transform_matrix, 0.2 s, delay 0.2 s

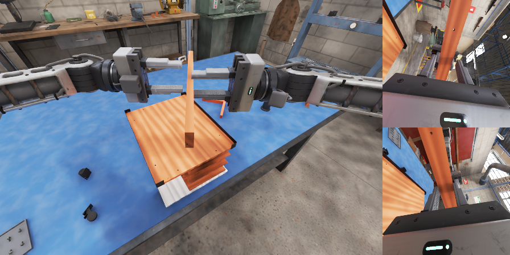R 413 -12 1101, 1 100 0, 0 0 100, 34. L 447 32 1101, 0 -100 -2, 0 -2 100, 48. Base. Head 0 45. Camera 122 0 1264, 71 0 -71, 0 -100 0
right matrix: -1.000 0.001 0.006 0.413 0.006 0.001 1.000 -0.012 0.001 1.000 -0.001 1.101; gripper: 0.034
left matrix: 1.000 0.002 0.001 0.447 0.001 -0.016 -1.000 0.032 -0.002 1.000 -0.016 1.101; gripper: 0.048
base: 0.000 0.000 0.000
head: 0.001 0.784

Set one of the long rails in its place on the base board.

right matrix: -1.000 0.001 0.006 0.414 0.006 0.057 0.998 -0.019 0.001 0.998 -0.057 1.099; gripper: 0.000
left matrix: 1.000 0.003 0.004 0.435 0.004 -0.299 -0.954 0.114 -0.001 0.954 -0.299 1.093; gripper: 0.055
